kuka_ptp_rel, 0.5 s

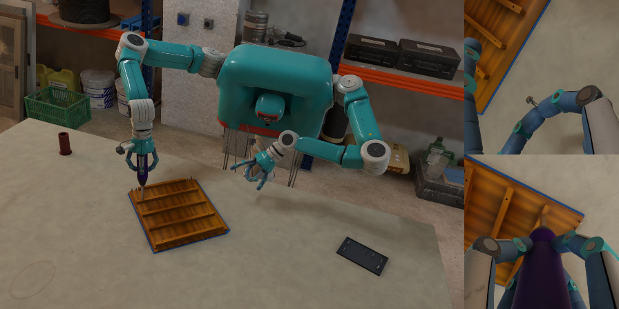R joints 93 71 -101 94 -76 69 16, 493 -362 160, 1 1 -100, -94 -34 -1, 29, tips 0 -20 122, 21 0 122, 0 22 122, -21 0 122. L joints 65 35 -85 128 -148 57 -39, 319 -30 89, 26 -60 -76, -91 -41 0, 0, tips 0 5 110, 75 0 122, 0 -5 110, -75 0 122. Torso joints 425. Base. Camera 1486 69 915, -84 -12 -53, -21 97 12

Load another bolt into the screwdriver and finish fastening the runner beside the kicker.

R: PTP_REL {A1 2.44, A2 0.91, A3 1.86, A4 -0.50, A5 3.30, A6 4.33, A7 -1.15}
R: GRIP(14.1)
R: SET_thumb({thumb_x 0.0, thumb_y 0.9, thumb_z 0.1})
R: SET_index({index_x -1.9, index_y 0.0, index_z -1.8})
L: PTP_REL {A1 -0.08, A2 0.08, A3 -0.02, A4 0.16, A5 -0.15, A6 0.05, A7 0.05}
